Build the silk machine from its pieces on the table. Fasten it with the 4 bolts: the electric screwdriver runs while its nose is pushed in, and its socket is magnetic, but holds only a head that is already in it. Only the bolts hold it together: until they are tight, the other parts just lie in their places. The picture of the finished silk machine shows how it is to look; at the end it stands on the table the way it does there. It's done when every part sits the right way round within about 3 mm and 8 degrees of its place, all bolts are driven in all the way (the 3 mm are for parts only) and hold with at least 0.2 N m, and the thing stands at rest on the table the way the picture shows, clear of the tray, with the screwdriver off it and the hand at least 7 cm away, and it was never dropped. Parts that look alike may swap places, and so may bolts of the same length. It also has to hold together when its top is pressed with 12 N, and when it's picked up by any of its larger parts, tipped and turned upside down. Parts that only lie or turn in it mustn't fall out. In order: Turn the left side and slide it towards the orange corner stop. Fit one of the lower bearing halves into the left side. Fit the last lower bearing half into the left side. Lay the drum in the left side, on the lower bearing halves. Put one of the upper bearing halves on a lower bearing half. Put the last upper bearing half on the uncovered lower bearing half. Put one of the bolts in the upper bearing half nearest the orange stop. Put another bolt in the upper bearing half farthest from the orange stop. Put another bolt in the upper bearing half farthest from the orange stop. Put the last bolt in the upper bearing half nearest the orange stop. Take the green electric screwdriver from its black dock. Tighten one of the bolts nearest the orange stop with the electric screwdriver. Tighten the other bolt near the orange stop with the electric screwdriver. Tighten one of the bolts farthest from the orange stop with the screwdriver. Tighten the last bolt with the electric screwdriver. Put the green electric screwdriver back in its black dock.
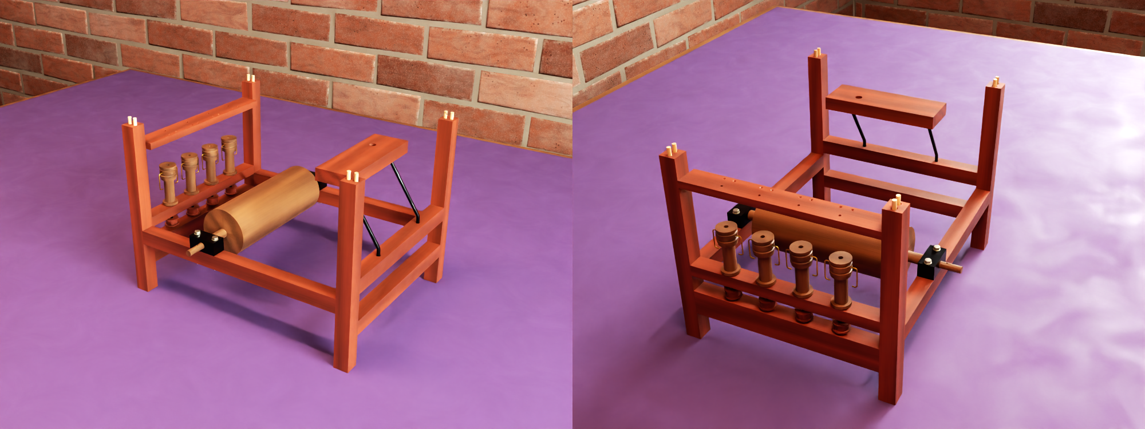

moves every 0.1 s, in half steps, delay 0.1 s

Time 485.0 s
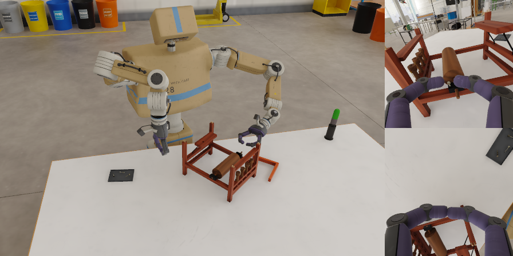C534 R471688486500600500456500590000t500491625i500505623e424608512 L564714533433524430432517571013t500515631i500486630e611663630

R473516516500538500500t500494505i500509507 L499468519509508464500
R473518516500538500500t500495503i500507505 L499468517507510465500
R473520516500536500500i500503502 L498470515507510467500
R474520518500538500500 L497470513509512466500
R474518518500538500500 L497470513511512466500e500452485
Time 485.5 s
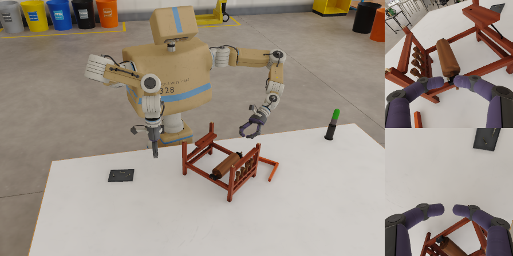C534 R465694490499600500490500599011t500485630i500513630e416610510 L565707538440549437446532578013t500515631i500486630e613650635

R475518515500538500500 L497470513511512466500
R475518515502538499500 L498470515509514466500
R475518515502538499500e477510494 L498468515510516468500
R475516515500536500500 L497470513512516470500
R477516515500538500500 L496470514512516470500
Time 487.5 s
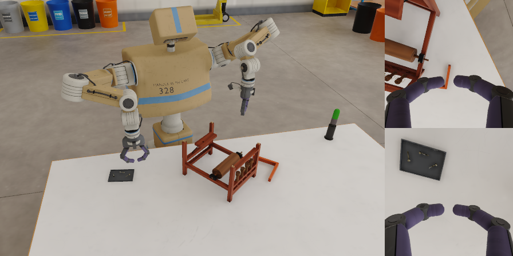C534 R440717505500600501597500523011t500485630i500513630e392627507 L563685555499600500532501595013t500515631i500486630e588602604

R480520516500538500500
R482520516500538500500
R482522516500538500500
R482522516500538500500
R481522514500536500500
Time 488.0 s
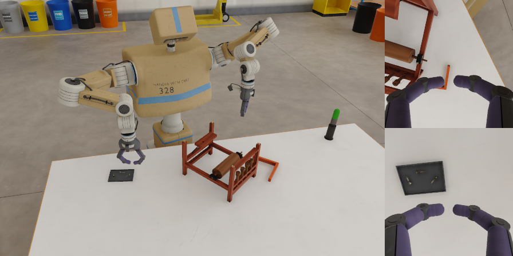C534 R435724508500600501599500487011t500485630i500513630e387632507 L564686555500600500533500594013t500515631i500486630e587602603

R481520514498536501500
R479520514498538501500e488512503
R479522514500538500500
R481522514500538500500
R482522516500538500500
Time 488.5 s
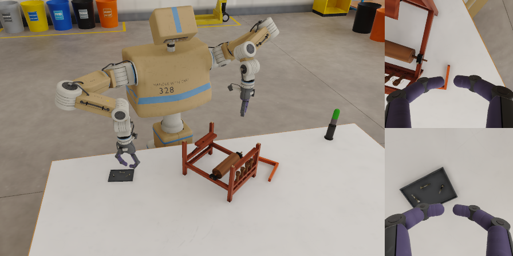C534 R430731511500600501588501453011t500485630i500513630e383636508 L563686555500600500533500594013t500515631i500486630e587602603

R483522515500536500500
R485524515500536500500
R491524511500530500500
R493524506498522501500
R497518503498512501500
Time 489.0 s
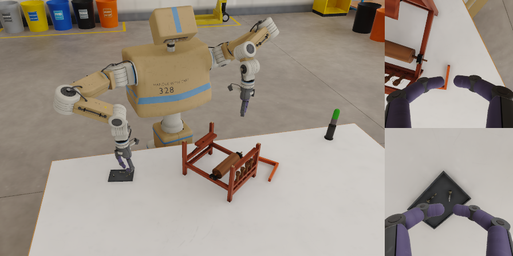C534 R426738514500600501569501428011t500485630i500513630e380641509 L563686555500600500533500594013t500515631i500486630e587602603

hold
hold
hold
R501498502
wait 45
R501500502
R502516499
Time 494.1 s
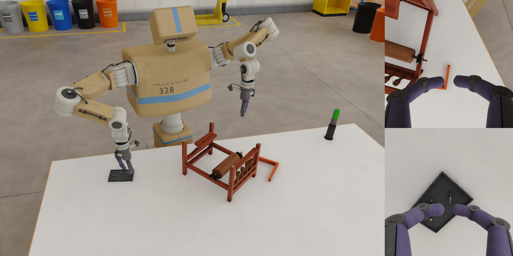C534 R426740514500600501567501426011t500485630i500513630e381643509 L563686555500600500533500594013t500515631i500486630e587602603

R504532499
R502532501501500498500
R503518503
R501506504
R501500502
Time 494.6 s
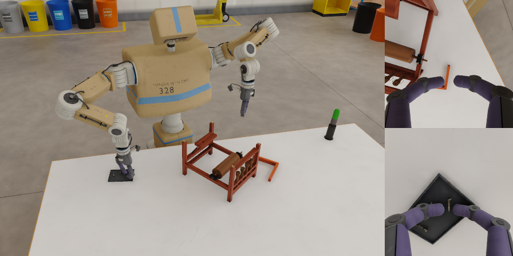C534 R426746514500600501567501426011t500485630i500513630e382647508 L563686555500600500533500594013t500515631i500486630e587602603

hold
hold
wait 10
R501500502499500502500
hold
R503500503
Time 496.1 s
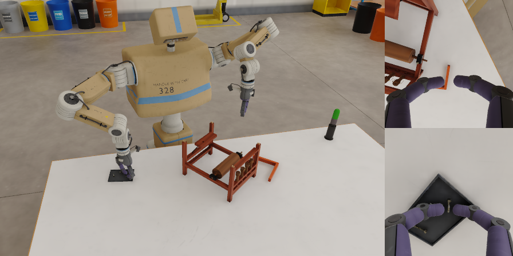C534 R426747514500600501567501426011t500485630i500513630e382647508 L563686555500600500533500594013t500515631i500486630e587602603

R501500504
R501500502
R501496502
Rt500501501
R501498502
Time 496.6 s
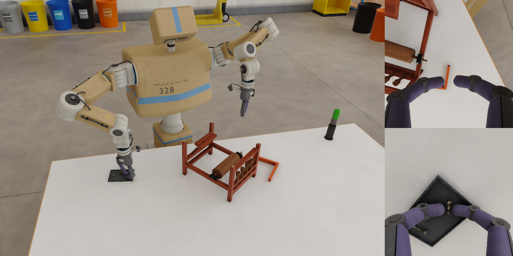C534 R426747514500600501567501426011t500485630i500513630e383648508 L563686555500600500533500594013t500515631i500486630e587602603

hold
hold
Rt500499500
hold
hold
hold
hold
hold
hold
hold
hold
hold
Ri500501500
hold
Ri500501501
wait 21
R501500502t500505500i500495500
hold
R499500502i500495500
Rt500503500i500495500
Rt500503500i500496500
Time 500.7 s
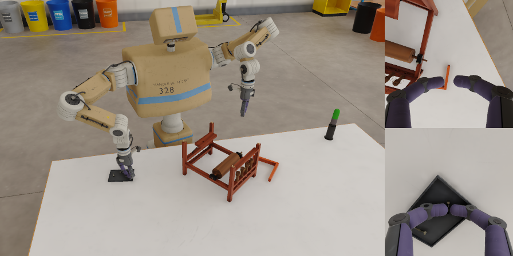C534 R426747514500600501567501426001t500490630i500509630e383648508 L564686555500600500533500594013t500515631i500486630e587602603

Ri500496501
Rt500498500i500500501
Rt500500499i500498498
Rt500502498i500496497
R499496502
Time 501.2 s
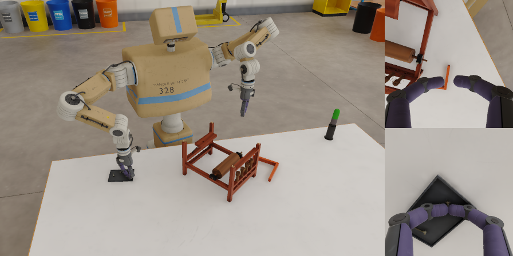C534 R426748514500600501567501426000t500491629i500506630e383648508 L564686555500600500533500594013t500515631i500486630e587602603

R499490502
R501486502
R501482502t500503499i500495498
R501474502
R499472502t500504498i500493496
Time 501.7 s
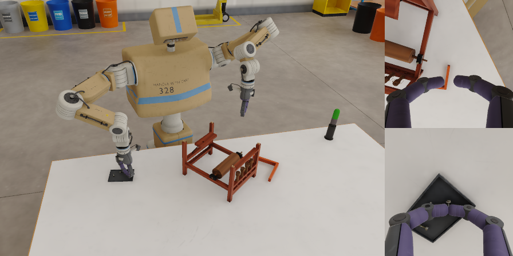C534 R426744514500600501567501426000t500492629i500505630e382646508 L563686555500600500533500594013t500515631i500486630e587602603

R501480502i500493496
hold
hold
hold
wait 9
R502494501499500498500
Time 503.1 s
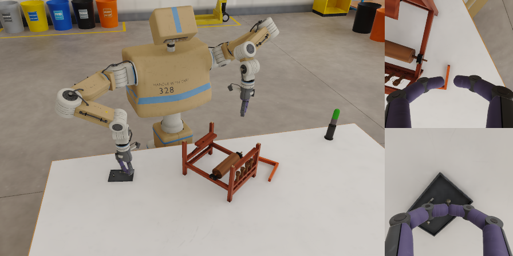C534 R426742514500600501567501426000t500492629i500505630e381645509 L563686555500600500533500594013t500515631i500486630e587602603

R512482499502502491500
R526470495504504484500
R544464487506508477500
R562464485508510471500
R574468483511510466500
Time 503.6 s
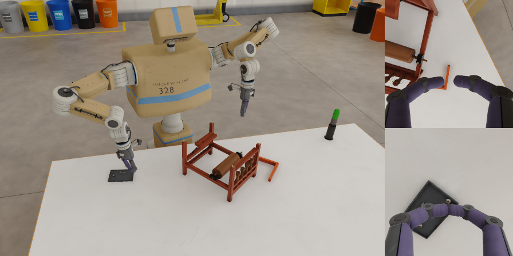C534 R434736512513599504563495423000t500492629i500505630e377643511 L563686555500600500533500594013t500515631i500486630e587602603

R580472482511510464500
R578474482511510466500
R579474484513510465500
R579474484515510465500e507510496
R579476484515510465500
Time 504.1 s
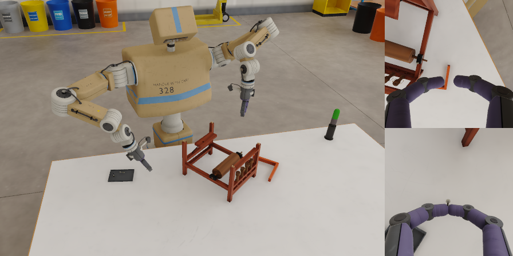C534 R456729507544589512552486416000t500492629i500505630e376645512 L563686555500600500533500594013t500515631i500486630e587602603

R578478482515510465500
R578478482515510465500
R580478482515510465500
R582480483515508465500
R582480483515508465500
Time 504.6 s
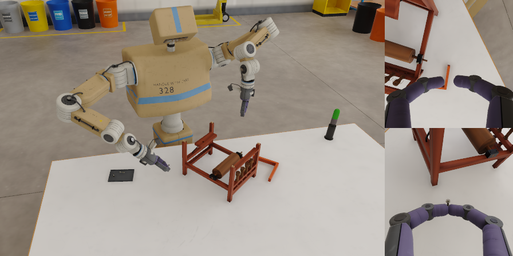C534 R478723501570568519540484410000t500492629i500505630e381650509 L563686555500600500533500594013t500515631i500486630e587602603

R582482481517508466500e544538486
R581484479517508466500
R582484481517506466500
R582486483519506465500t500504498
R582486483519506465500
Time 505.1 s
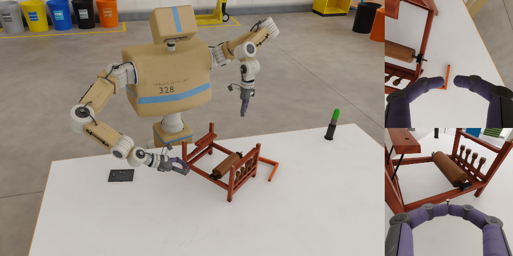C534 R501718496588540524531489406000t500492629i500505630e392661506 L564686555500600500533500594013t500515631i500486630e588601603

R582490483517506466500
R584494482519504465500
R584496480520504467500
R575506485517504472500t500503499i500496498
R548522493511502480500t500502499i500497498
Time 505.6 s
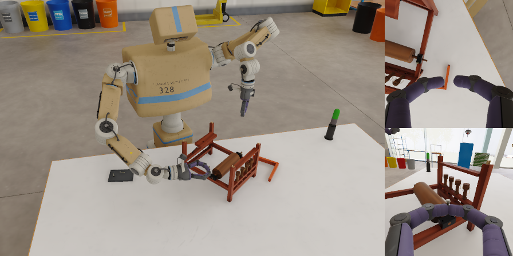C534 R523715490596507526526498404000t500492629i500505630e413678508 L564686555500600500533500594013t500515631i500486630e588601603

R523530502506502490500
R507520504
R501506504501502498500t500503499i500496498
R499498502
R499496504500502500500
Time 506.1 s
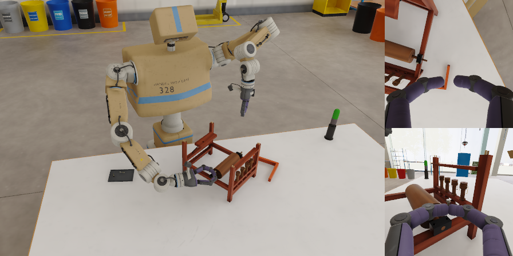C534 R528720489597499526526500403000t500493630i500505630e427686514 L564686555500600500533500594013t500515631i500486630e588601603

hold
Ri500495497
hold
hold
hold
hold
hold
hold
hold
hold
hold
hold
hold
hold
hold
hold
hold
hold
hold
hold
hold
hold
Rt500502498
hold
hold
Rt500503498
Ri500496498
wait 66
R499498502
R499504504500498500500
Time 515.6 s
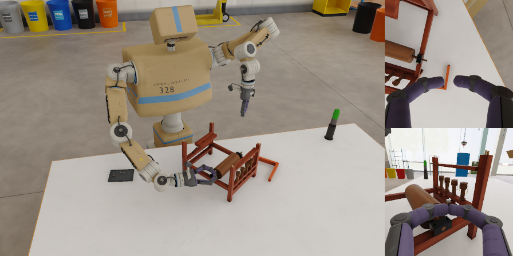C534 R528720489597499525525500403000t500493630i500505630e426686514 L564686555500600500533500594013t500515631i500486630e588601603

R500508506
R500508506
R499506504
R499502502
hold
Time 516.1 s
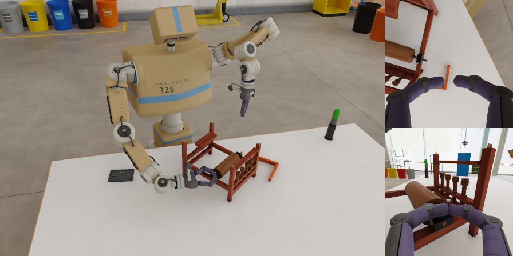C534 R528723490597499526526500403000t500493630i500505630e429688515 L564686555500600500533500594013t500515631i500486630e588601603

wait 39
Rt500502499i500498499
Rt500499500i500501500
Rt500497500i500503500
Rt500495500i500505500
Rt500494500i500508500
hold
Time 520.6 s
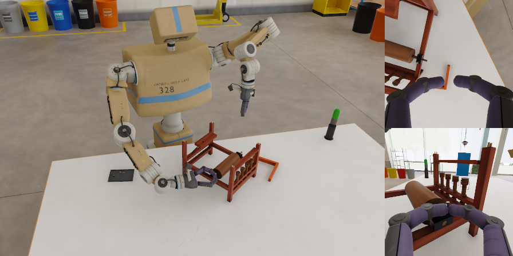C534 R528723490597499526526500403001t500490630i500507630e429688516 L564686555500600500533500594013t500515631i500486630e588601603

hold
hold
hold
hold
hold
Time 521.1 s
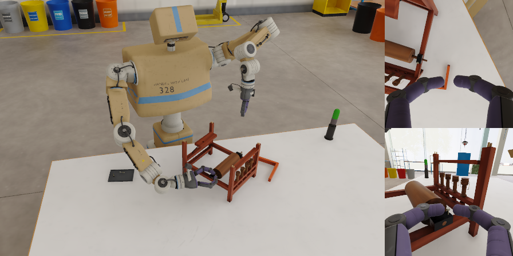C534 R528723490597499526526500403011t500486630i500514630e429688516 L564686555500600500533500594013t500515631i500486630e588601603

hold
hold
hold
hold
hold
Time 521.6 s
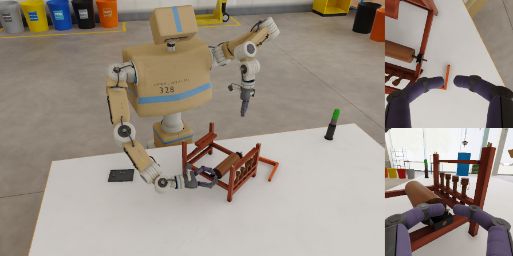C534 R528723490597499526526500403011t500486630i500514630e429688516 L564686555500600500533500594013t500515631i500486630e588601603

hold
hold
hold
hold
hold
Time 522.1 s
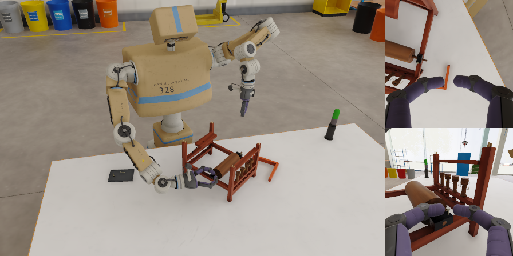C534 R528723490597499526526500403011t500486630i500514630e429688516 L564686555500600500533500594013t500515631i500486630e588601603

hold
hold
hold
hold
hold
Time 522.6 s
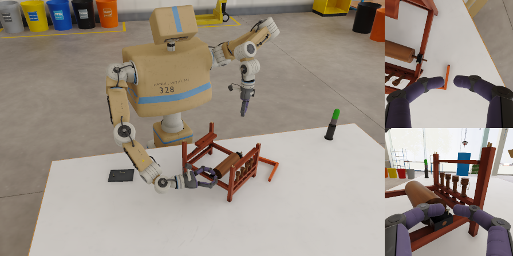C534 R528723490597499526526500403011t500486630i500514630e429688516 L564686555500600500533500594013t500515631i500486630e588601603

hold
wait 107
R495494504
R484484501
R470474496496496501500
R460476499488488501500
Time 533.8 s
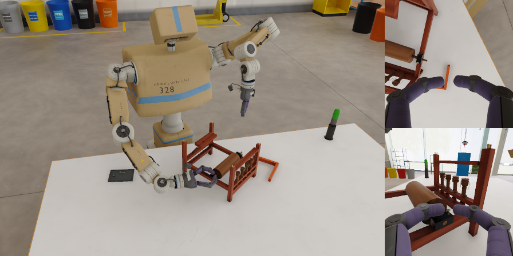C534 R527722489597499526526500403011t500486630i500514630e427687515 L564686555500600500533500594013t500515631i500486630e588601603

R457482502480480504500
R455488502474474505500
R455492504472474504500
R454494507472474504500
R453494509472472504500
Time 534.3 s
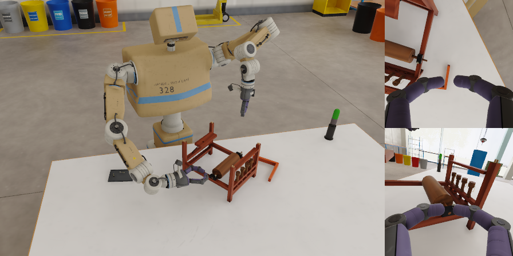C534 R516719489591508541542484411011t500486630i500514630e422679509 L564686555500600500533500594013t500515631i500486630e588601603

R455494509473474506500
R457494510473474506500
R457494510473474506500
R455496509472472504500
R455496511472472504500
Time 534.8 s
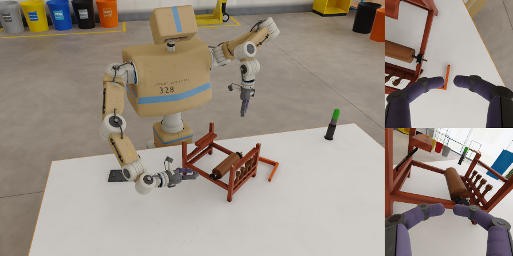C534 R503719491578525557562465430011t500486630i500514630e421670505 L564686555500600500533500594013t500515631i500486630e588601603

R455496511473474506500
R456496513473474506500
R458496512473474506500
R458496512473474506500
R455496511473472506500
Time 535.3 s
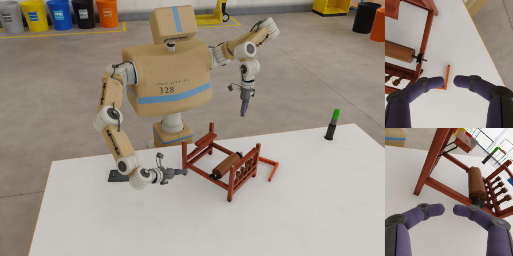C534 R491719493562543565577453457011t500486630i500514630e419659502 L564686555500600500533500594013t500515631i500486630e588601603

R458496512473474506500
R460498511473474506500
R458500512473474506500
R458500512473474506500
R456498514473474506500
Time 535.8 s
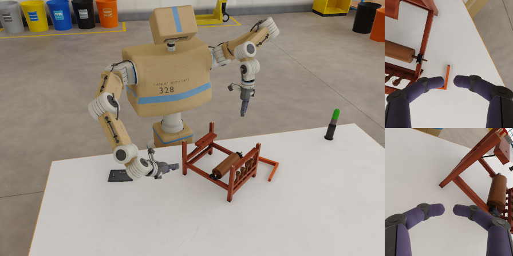C534 R479720495545562564586449490011t500486630i500514630e418643501 L564686555500600500533500594013t500515631i500486630e588601603

R458498514473474506500
R458500514473474508500
R456500514473472508500
R458500514473474506500
R456500513473474506500
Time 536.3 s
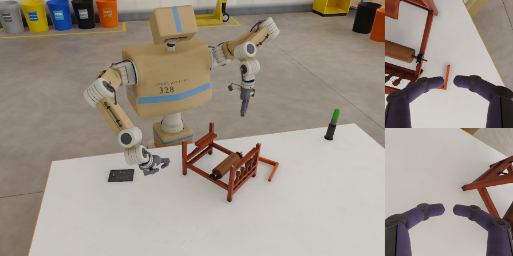C534 R467721497527579554586454523011t500486630i500514630e416630502 L564686555500600500533500594013t500515631i500486630e588601603

R456500514473474506500e484476509
R458502514473474506500e479484508
R456502514473474508500e475488507
R456502513473476508500e472492504
R456506513473474506500e468500503
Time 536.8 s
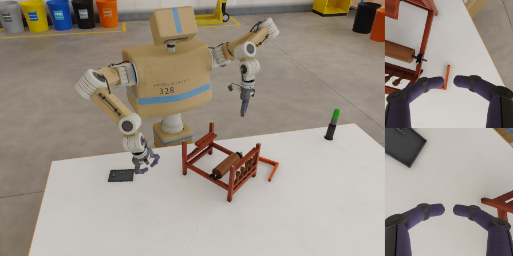C534 R455722500513592537578468553011t500486630i500514630e408623505 L564686555500600500533500594013t500515631i500486630e587602604

R458508514473474506500e468506503
R458510514474476505500e466514503
R460510511474476505500e466518503
R460514511473476506500e469520502
R466516512476478505500e477522500
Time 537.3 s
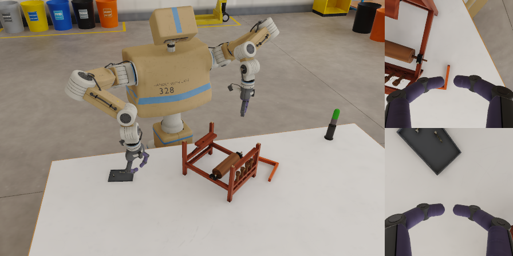C534 R443726502503599514564488576011t500486630i500514630e397625506 L564686555500600500533500594013t500515631i500486630e587602604

R480520510484484502500e488528495
R491522507490490503500e498530492
R497512505494496502500
R501502504
hold
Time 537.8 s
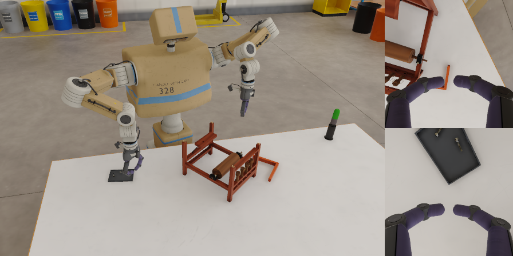C534 R438731503499600500553500584011t500486630i500514630e393631506 L564686555500600500533500594013t500515631i500486630e587602604

hold
hold
hold
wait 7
B495498500
B483494501
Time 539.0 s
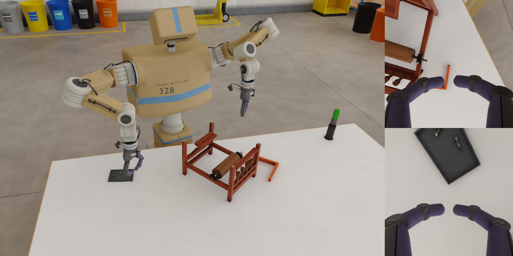C534 R438731504499600500554500584011t500486630i500514630e393631506 L563686555500600500533500594013t500515631i500486630e587602604

B469489502
B460485502
B456484502
B462486501
B474490501
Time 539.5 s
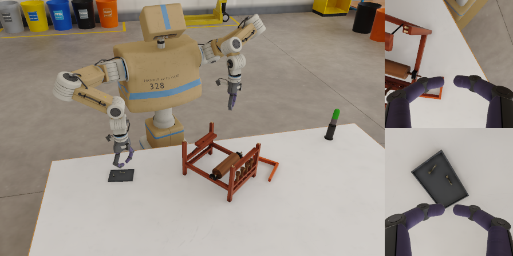C534 R423731517500600500553501585011t500486630i500514630e381631517 L549685570500600500532500595013t500515631i500486630e575601617

hold
hold
hold
hold
hold
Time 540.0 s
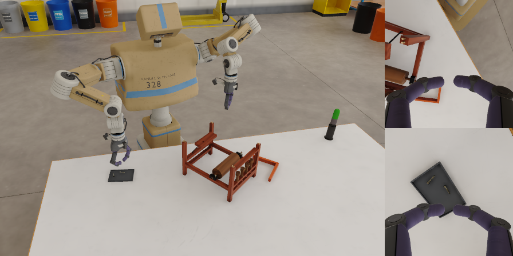C534 R421731519499600500553500585011t500486630i500514630e376631522 L547686572500600500532500595013t500515631i500486630e569602621

hold
hold
hold
hold
hold
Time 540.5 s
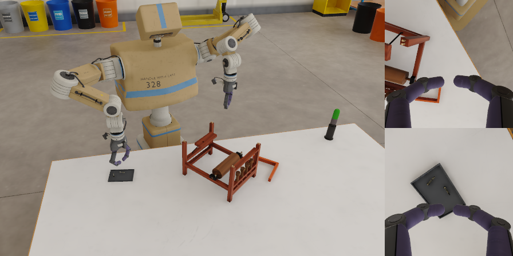C534 R421731520499600500553500585011t500486630i500514630e376631522 L546686572500600500532500595013t500515631i500486630e569602621

hold
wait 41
R501500502
R498514501e501520496
R496530501e496538495
R494536502e496544495
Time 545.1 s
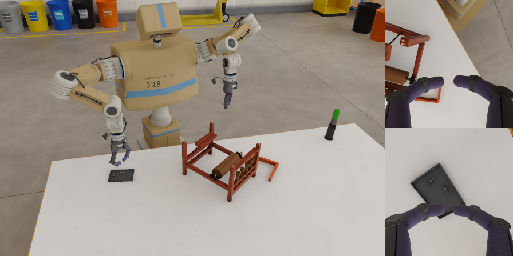C534 R421732520499600500553501585011t500486630i500514630e376633521 L546686572500600500532500595013t500515631i500486630e569602621

R496532501
R499518502e499524496
R501506502
hold
hold
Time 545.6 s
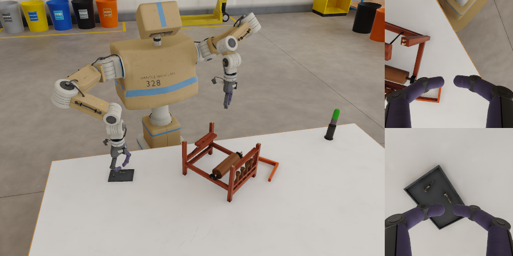C534 R420740519499600500553500585011t500486630i500514630e375641520 L546686572500600500532500595013t500515631i500486630e570601621

hold
hold
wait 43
R499498502
R495506504
R488514503
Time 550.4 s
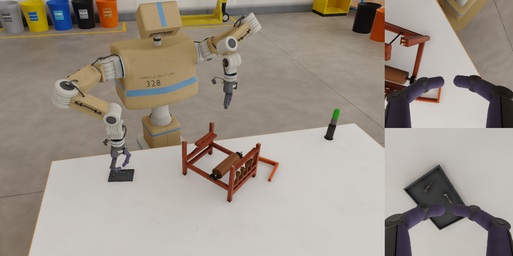C534 R420740519500600500553500585011t500486630i500514630e375641520 L546686572500600500532500595013t500515631i500486630e570601621

R486520502
R486524502
R490518503
R498510501500500500500
R499504498
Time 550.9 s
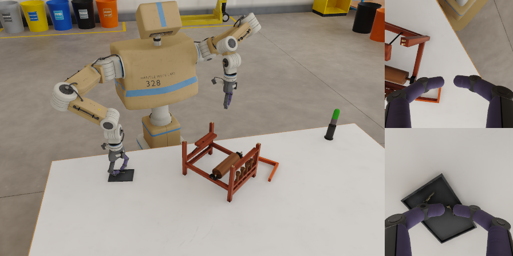C534 R417746520499600500553500585011t500486630i500514630e373644521 L546686572500600500532500595013t500515631i500486630e570601621

R496500495
R494498493
R494496493
R494496493
R494498493
